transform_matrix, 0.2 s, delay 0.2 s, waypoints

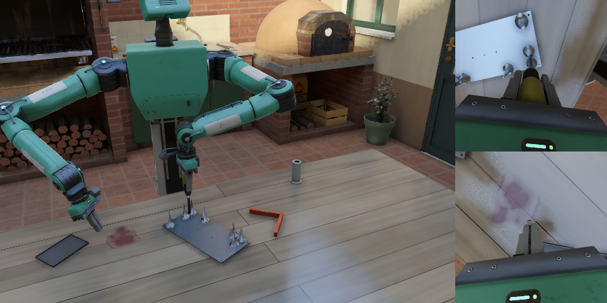R 539 -325 828, 9 34 -94, 88 -46 -8, 2. L 463 3 901, 0 -3 -100, -99 -16 0, 34. Base. Camera 1768 -149 1637, -88 21 -42, 24 97 -2
right matrix: 0.458 0.884 0.091 0.539 0.820 -0.460 0.341 -0.325 0.343 -0.082 -0.936 0.828; gripper: 0.002
left matrix: 0.155 -0.988 0.004 0.463 -0.987 -0.155 -0.034 0.003 0.034 0.001 -0.999 0.901; gripper: 0.034
base: 0.000 0.000 0.000

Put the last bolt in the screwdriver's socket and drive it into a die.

right matrix: 0.288 0.945 0.158 0.580 0.752 -0.325 0.574 -0.243 0.593 -0.046 -0.804 0.848; gripper: 0.000
left matrix: 0.155 -0.988 -0.001 0.463 -0.987 -0.155 -0.040 0.003 0.040 0.008 -0.999 0.897; gripper: 0.000
base: 0.000 0.001 -0.001
